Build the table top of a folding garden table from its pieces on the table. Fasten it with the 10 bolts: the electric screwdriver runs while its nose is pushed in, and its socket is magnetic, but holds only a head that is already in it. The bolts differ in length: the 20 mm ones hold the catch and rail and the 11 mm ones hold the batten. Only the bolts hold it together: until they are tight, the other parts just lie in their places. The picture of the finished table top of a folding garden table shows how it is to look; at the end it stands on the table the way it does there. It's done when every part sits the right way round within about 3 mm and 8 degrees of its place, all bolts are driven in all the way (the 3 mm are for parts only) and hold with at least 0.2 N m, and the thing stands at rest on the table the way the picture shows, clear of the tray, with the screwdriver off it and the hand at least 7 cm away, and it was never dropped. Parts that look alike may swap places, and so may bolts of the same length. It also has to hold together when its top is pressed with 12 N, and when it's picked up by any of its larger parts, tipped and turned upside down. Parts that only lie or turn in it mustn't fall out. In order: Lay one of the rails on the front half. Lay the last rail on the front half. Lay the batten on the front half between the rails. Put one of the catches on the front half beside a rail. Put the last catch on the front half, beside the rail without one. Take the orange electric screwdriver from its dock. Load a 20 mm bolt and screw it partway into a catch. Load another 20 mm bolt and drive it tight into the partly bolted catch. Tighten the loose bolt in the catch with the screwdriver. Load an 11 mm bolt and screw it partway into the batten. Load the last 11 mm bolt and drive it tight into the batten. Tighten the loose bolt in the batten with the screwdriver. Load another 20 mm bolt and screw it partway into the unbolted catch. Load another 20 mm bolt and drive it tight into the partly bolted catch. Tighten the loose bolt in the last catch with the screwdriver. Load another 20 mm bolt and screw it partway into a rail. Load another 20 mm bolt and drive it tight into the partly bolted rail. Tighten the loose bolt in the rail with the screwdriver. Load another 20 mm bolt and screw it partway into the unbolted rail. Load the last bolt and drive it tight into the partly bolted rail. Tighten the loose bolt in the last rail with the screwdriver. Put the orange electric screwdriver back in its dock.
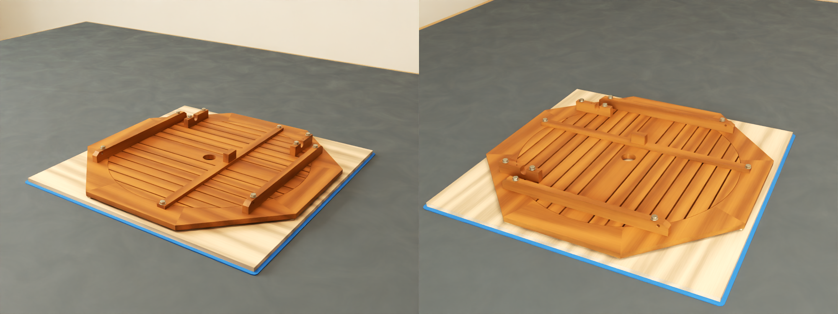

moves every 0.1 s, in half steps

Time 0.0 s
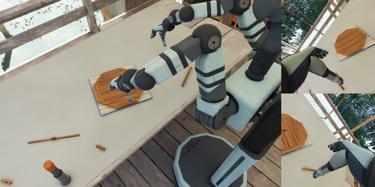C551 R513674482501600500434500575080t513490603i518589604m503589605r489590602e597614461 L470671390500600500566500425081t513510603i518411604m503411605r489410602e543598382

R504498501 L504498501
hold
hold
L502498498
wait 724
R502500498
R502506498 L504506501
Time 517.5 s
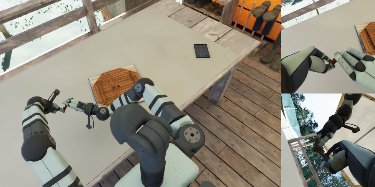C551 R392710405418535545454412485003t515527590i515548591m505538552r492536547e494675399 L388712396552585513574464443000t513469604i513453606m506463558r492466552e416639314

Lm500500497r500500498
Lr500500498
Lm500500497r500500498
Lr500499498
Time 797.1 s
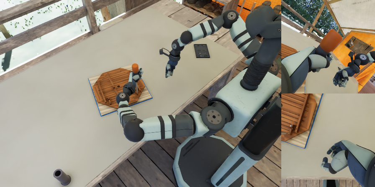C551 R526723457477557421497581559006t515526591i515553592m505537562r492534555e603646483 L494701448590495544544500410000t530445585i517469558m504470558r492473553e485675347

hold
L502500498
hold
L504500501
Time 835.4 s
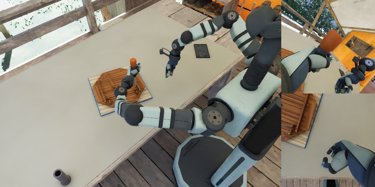C551 R526723457477557421497581559006t515526591i515553592m505537562r492534555e603646483 L491698456590496543543499410000t529445585i517469559m505470558r492473552e484670361

hold
L502498500t499497498i501493487
Lt500499499m500491489
hold
hold
Lt499498499
hold
Lt499497499r500489492
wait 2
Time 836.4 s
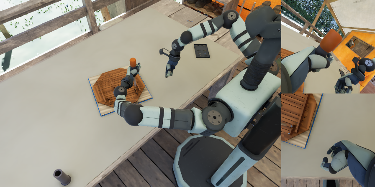C551 R526723457477557421497581559006t515526591i515553592m505537562r492534555e603646483 L491698457590496543543499410000t530446586i517470558m505470558r493473553e484670361

Lt498497498
Lt498496498i501493488
Lt498496497
hold
hold
Lr499490492
Lt499496498
hold
hold
Li502492488
Lt499495497
hold
hold
hold
hold
hold
hold
Lt498495496
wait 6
Lt498496498
hold
hold
Lt499498499
Lt500499500r499489493
hold
Lt500499499
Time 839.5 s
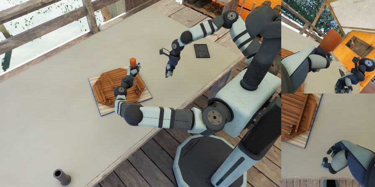C551 R526723457477557421497581559006t515526591i515553592m505537562r492534555e603646483 L491698457590496543543499410000t530447586i517469559m505470558r492472553e484670361

hold
hold
Lt499497499r499490492
hold
Lt498497499
Lt498497498
hold
Li501492488
Lt499498499
Lr499490491
hold
hold
hold
Lt499497498
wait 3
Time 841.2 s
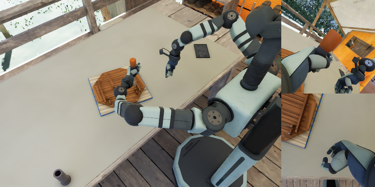C551 R526723457477557421497581559006t515526591i515553592m505537562r492534555e603646483 L491698457590496543543499410000t529446586i517469558m505470558r492473553e484670361

hold
Lt499496498
hold
hold
hold
Lt499496497
hold
hold
Lt499496497
Lr500489492
hold
hold
hold
Lt499496498
hold
Lr499490492
Lt498495498
hold
hold
hold
hold
Lt498495496
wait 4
Li502493488
hold
hold
Lt499497498
Lt500499499
Lr499490492
Lt500499500
hold
Lt499498499
hold
hold
Lt498497498
hold
hold
Lt499498499
hold
Lt500499499
hold
hold
Lt499498499i501492488
hold
Lt498497499
hold
hold
Lt499497499
hold
Lt499496498
hold
hold
Lt499496497
hold
Lt498495497
hold
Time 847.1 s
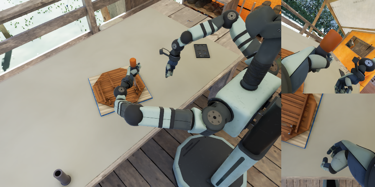C551 R526723457477557421497581559006t515526591i515553592m505537562r492534555e603646483 L491698457590496543543499410000t529445586i517469559m505470558r492473553e484670361

hold
Lt499495497
hold
hold
Lt499495496
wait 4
Lt498496497
R506498503
R509500507502500500500t500502499i500498499m500500499r500500499
R518500516506498499500m500500498r500500498
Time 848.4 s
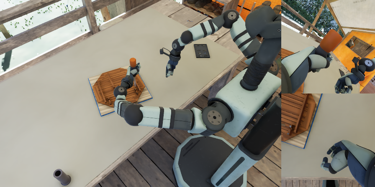C551 R527724458477558422497580560005t515527590i515552591m505537562r492534555e603646483 L491699457590496543543499410000t529445585i517469559m505470558r492473553e484670361

R530502532512496500500m500500498
R542502546516494500500m500500498r500500498 Lt499496498
R555506558520492499500
R562506564525492497500
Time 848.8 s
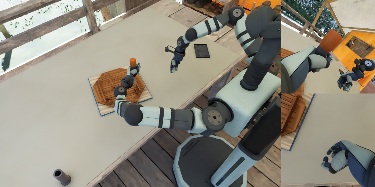C551 R537725469482568429494571570003t515528590i515551591m505537559r492534553e609643484 L491698457590496543543499410000t529445585i517469559m505470558r492473553e484670361

R562508570527492497500
R563508573527492497500
R565508571525492497500t500500501i500500501m500500503r500500503
R568510569525490497500
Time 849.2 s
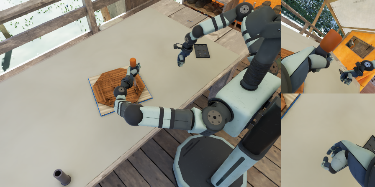C551 R550728485487581442491557582003t515528590i515551591m505536561r492534554e617638485 L491698457590496543543499410000t529445585i517469559m505470558r492473553e484670361

R568510569527490497500m500500502
R568508569527492497500m500500501
R565508571527492497500e537500511 Lt498495498
R565510571527492497500
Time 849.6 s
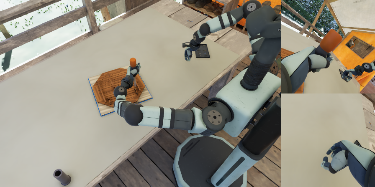C551 R563730499492589456487543589003t515528591i515551592m505536562r492534555e626636486 L491698456590496543543499410000t529445586i517469559m505470558r492473553e484670361

R567512571527492497500
R568512569525490497500
R568510569527490497500
R566510569527492497500 Lt499495496
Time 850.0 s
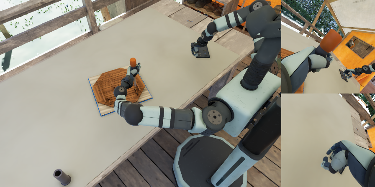C551 R577733515496596474481525595003t515528591i515551592m505536562r492534555e636637488 L491699457590496543543499410000t529446587i516469559m505470558r492473553e484670361

R566510569527492497500
R564510569527492497500
R562512566525492497500e545524510
R555518556521494497500
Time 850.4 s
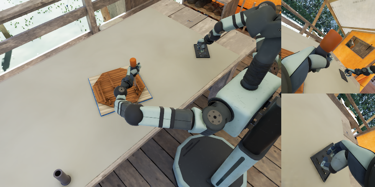C551 R592736532500600494475506597003t515528591i515551592m505536562r492534555e646640490 L491698457590496543543499410000t529445586i516469559m505470558r492473553e484670361

R539530539514496498500
R522536521510498499500
R509532509 Lt498495496
R504522502 Li502493488
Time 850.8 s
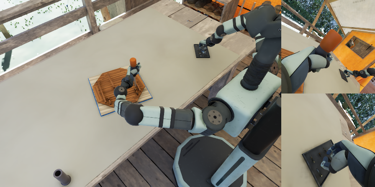C551 R596743537501600500473500596003t515528591i515551592m505536562r492534555e649646492 L491698457590496543543499410000t529445585i517469559m505470558r492473553e484670361

R500510498
hold
Lt499497498
Lt500499500
R502498498 Lt500500501
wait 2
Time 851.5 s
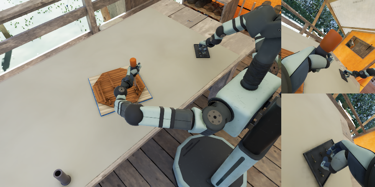C551 R596744537500600500473500596003t515528591i515551592m505536562r492534555e648646492 L491698457590496543543499410000t529446586i517469559m505470558r492473553e484670361

Lt499498499
Lt499497498
hold
Lt498497498
hold
Lt498496498
Lt499498499
hold
Lt500499499
Li501492488r500489492
hold
Lt499498499
hold
Lt499497499
hold
Lt498497498
Lr499490492
Lt498496498
hold
hold
hold
Lt499496497
hold
hold
Lt499496497r499490492
hold
Lt499495497
hold
hold
hold
hold
hold
hold
hold
Lt498495497
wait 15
R500500498
R494504497500498500500
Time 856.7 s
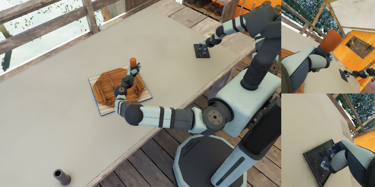C551 R596744537501600500473500596003t515528591i515551592m505536562r492534555e648646493 L491698457590496543543499410000t529445586i517469559m505470558r492473553e484670361

R492508497 Lt499495497
R492512497
R494512497
R498510498
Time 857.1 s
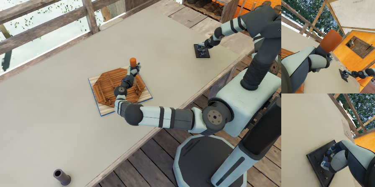C551 R594746537501600500472500596003t515528591i515551592m505536562r492534555e646648493 L491698457590496543543499410000t529445586i517469559m505470558r492473553e484670361

R500508498
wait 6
Li502493488
hold
hold
hold
Lt499499499
R502500498
Lt500499500
hold
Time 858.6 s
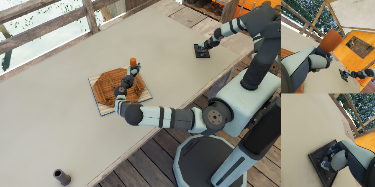C551 R594748537501600500473500596003t515528591i515551592m505536562r492534555e645648494 L491698457590496543543499410000t529446586i517469559m505470558r492473553e484670361

R502500498 Lm500491490
Rt500502500i500498500
Rt500505500i501495500 Lt498497498
hold
Rt500504500i501495500 Lt498497497
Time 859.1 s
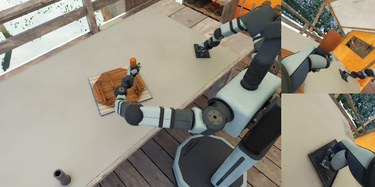C551 R594748537501600500473500596000t515532591i516547592m505536562r492534555e645648494 L491698457590496543543499410000t529447587i517469559m505470558r492473553e484670361

Rt500503500i500495500 Lt499498498
R502500498t500503500 Lt499498499m500491489
Rt500499499i500500499 Li501492488
R502502498t500502498i500498498m500500499r500500499
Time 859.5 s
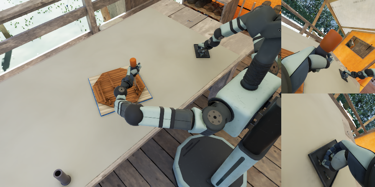C551 R594748536501600500473500596000t515533591i516545592m505536562r492534555e645648494 L491698457590496543543499410000t529447586i517469559m504470558r492473553e484670361

Rt501503497i501496497m500500497r500500497
hold
Rm500500497
Rt500504498i500497499m500500497r500500498
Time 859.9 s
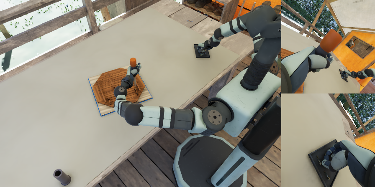C551 R594748537501600500473500596000t515532590i516544591m505536559r492534553e645649494 L491698457590496543543499410000t529447586i517469559m504470558r492473553e484670361

Rr500500498 Lt499497498
Rm500500497r500500498
R502502500r500500498 Lt499496498
Rm500500498r500501498
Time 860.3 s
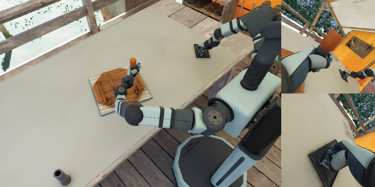C551 R594748537500600500473500596000t515533590i516544591m505537556r492534550e645649494 L491698457590496543543499410000t529446586i517469559m504470558r492473553e484670361

R502500498t500503499m500501498
Rr500501499
Rr500501499
Lt499496497
hold
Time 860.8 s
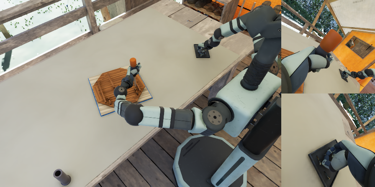C551 R594748536500600500473500596000t515533590i516544591m505538554r492536548e645649494 L491698457590496543543499410000t529446586i517469559m504470558r492473553e484670361

Re440464484 Lt499495497
hold
R502500498500500500500
Lt498496497r499490491
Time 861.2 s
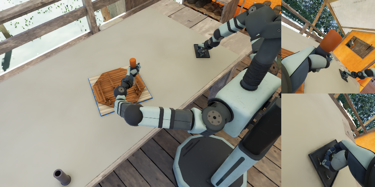C551 R594748536500600500473500596000t514533590i516544591m505538554r492536548e638644492 L491699457590496543543499410000t529446586i517469559m504470558r492473553e484670361

hold
R502500500t501502499
R502496500i500498499m500500501
R500488498t500501500r500499501 Lt499496498
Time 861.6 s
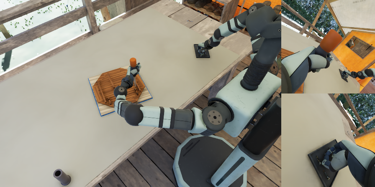C551 R594748537500600500473500596000t515533590i516544591m505538554r492536548e639644492 L491698457590496543543499410000t529445585i517469559m504470558r492473552e484670361

R500480498i500499499m500499502r500499502
R502474498m500499502 Lr499490492
R502474498m500500502r500500502
R502478498m500500502
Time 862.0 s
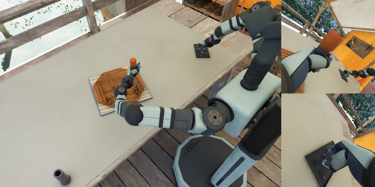C551 R594743536500600500473500596000t515533590i516544591m506537556r492535550e640641490 L491698457590496543543499410000t529446586i517469559m504470558r492473553e484670361

R502486498 Lt498495497
hold
Rm500500501r500500501
hold
Lm501491489
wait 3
Lt499495496
hold
Lr500489492
Rm500500501 Lt499495497
hold
Lm500491488
hold
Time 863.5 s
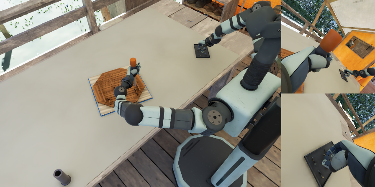C551 R594742536500600500473500596000t515533590i516544591m506536559r492535552e640640489 L491698457590496543543499410000t529445585i517469559m505470558r493473553e484670361

hold
hold
hold
hold
Lt498495497
Lm500491489
Lr499490492
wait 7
Li502493488
hold
hold
Lt499497499
Lt500499500
Lr499490492
Lt499499499
hold
Lt499498498
Lt499497498
Li501493488
hold
Lt498497498
hold
Lt498496498
hold
hold
hold
hold
Lt499496497
hold
Lt499495497
hold
hold
hold
R500494500 L502494498
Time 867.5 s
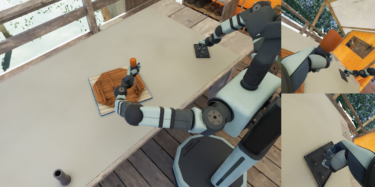C551 R594742536500600500473500596000t515533590i516544591m506536559r492535552e640640489 L491698457590496543543499410000t529445586i517469559m505470558r492473553e484670361

R500484500 L502484500
R493474493500502500500 L503478506499498496500m500491490
R478468481500506500500 L505480521496494487500
R458468466500510500500 L508484535493492479500
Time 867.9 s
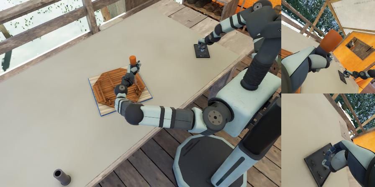C551 R592737535500600500474500597000t515533590i516544591m506537559r492535552e639636487 L491695459589492545545496411000t529445586i517469559m504470558r492473553e485669361

R439470454500514500500 L506486547489490472500
R430472449498516502500 L507486551488490468500t498495497
R434472449493516505500 L509486554488488466500
R443474454489516509500 L511486556488488466500
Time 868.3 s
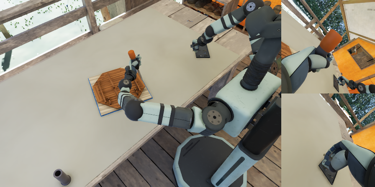C551 R579732526499600498484501599000t515533590i516544591m506537559r492535552e625632482 L492692469583478551548480414000t529445586i517469559m504470558r492473553e485669367

R454478464486516512500 L511484554488488468500m500491489
R461482471484514514500 L511486554488488468500
R467484476484512516500 L513488556488488468500
R471486478484512516500 L513488558488486468500
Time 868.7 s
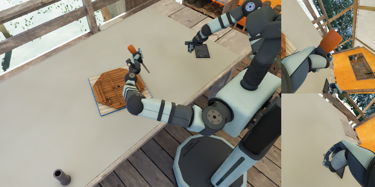C551 R568727518488598488495512599000t515533590i516544591m506537559r492535552e623630480 L493689483569461561546458422000t529445586i517469559m504470558r492473553e486669373

R474486481484512516500 L513484556488486466500
R476488483484512516500 L511482554488488466500
R478488483484512516500 L509482554488488468500
R480490483484510516500 L511482554486488468500
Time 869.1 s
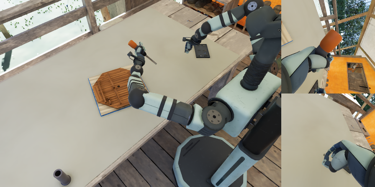C551 R562725514474594477503524597000t515533590i516544591m506537559r492535552e625631481 L495686496552452571540441430000t529445586i517469559m504470558r492473553e489668381

R480492483484510516500 L511484554486488466500
R480492483484510516500 L511482556488488466500t499494497
R482492486484510516500 L511482556488488468500
R484492486484510518500 L509482556488488468500
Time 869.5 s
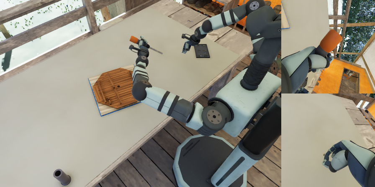C551 R557723511463588470506535594000t515533590i516544591m506537559r492535552e629633484 L496683507535447578530428438000t529445586i517469559m504470558r492473553e492667389

R484492486484510518500 L509482556488488466500
R484490486482510516500 L509484552488488468500t498494496
R482490484482510516500 L511486544489490474500
R482492482484510516500 L508488531490492481500t498494495
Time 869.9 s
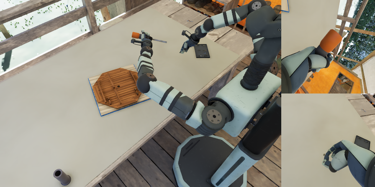C551 R553721508450578462508547588000t515533590i516544591m506537559r492535552e633635486 L497681519516448584516417446000t529445586i517469559m504470558r492473553e498666398

R482492482484510516500 L506490519494494487500
R484490484484510516500 L503492508497498492500
R484492484484510516500 L502496502
R486494486486508514500 Lt498495496
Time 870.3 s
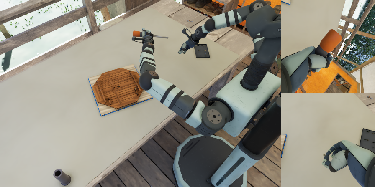C551 R548719504437565457508560579000t515533590i516544591m506537559r492535552e636639489 L497680524508450586509414449000t529445585i517469559m504470558r492473553e500665400

R489496491491506509500 Lm501491489
R495496493495504505500
hold
R501498496 Lt499496497
